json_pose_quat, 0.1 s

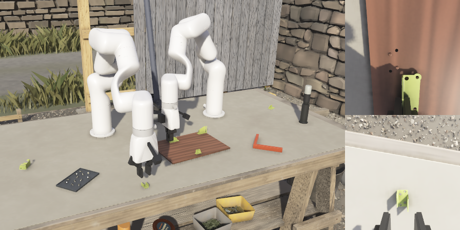R 622 -319 73, 0 0 -100, 17 -99 0, 26. L 315 -70 39, 0 1 -100, 100 10 0, 1. Camera 1772 -748 765, -84 40 -36, 43 91 1
{"right": {"position": [0.622, -0.319, 0.073], "rotation": [0.002, -0.996, -0.086, 0.001], "gripper": 0.026}, "left": {"position": [0.315, -0.070, 0.039], "rotation": [0.005, -0.672, -0.740, -0.003], "gripper": 0.001}}

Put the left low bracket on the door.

{"right": {"position": [0.622, -0.318, 0.073]}, "left": {"position": [0.315, -0.072, 0.037], "gripper": 0.000}}
